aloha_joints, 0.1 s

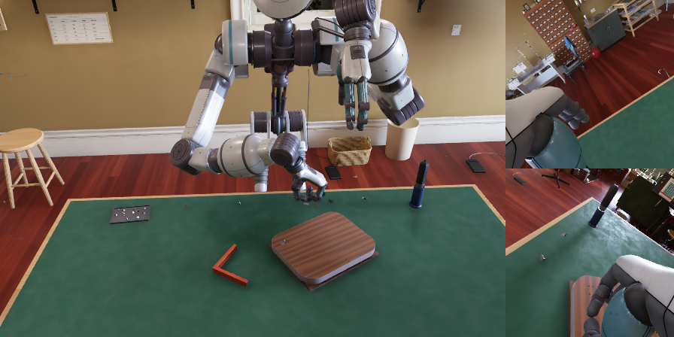R joints 67 24 -51 107 67 -88 -29, 586 52 885, -1 -13 -99, -5 99 -13, 0, tips 24 44 133, 27 69 136, 9 56 78. L joints 103 20 -34 91 40 -115 36, 810 109 1339, 0 0 -100, -100 0 0, 119, tips 21 14 152, 30 -130 154, 6 -130 154. Torso joints 475. Base. Camera 1793 -144 1795, -85 0 -53, 2 100 -3
[1.791, 0.344, -0.597, 1.585, 0.702, -2.010, 0.631, 1.00, 0.021, 0.014, 0.152, 0.030, -0.130, 0.154, 0.006, -0.130, 0.154, 1.165, 0.414, -0.892, 1.873, 1.169, -1.538, -0.512, 0.00, 0.024, 0.044, 0.133, 0.027, 0.069, 0.136, 0.009, 0.056, 0.078, 0.475, 0.000, 0.000, 0.000]

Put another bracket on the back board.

[1.791, 0.344, -0.597, 1.585, 0.703, -2.010, 0.631, 1.00, 0.021, 0.014, 0.152, 0.030, -0.130, 0.154, 0.006, -0.130, 0.154, 1.183, 0.383, -0.880, 1.839, 1.069, -1.512, -0.374, 0.00, 0.025, 0.048, 0.131, 0.028, 0.065, 0.134, 0.009, 0.055, 0.079, 0.475, 0.000, 0.000, 0.000]
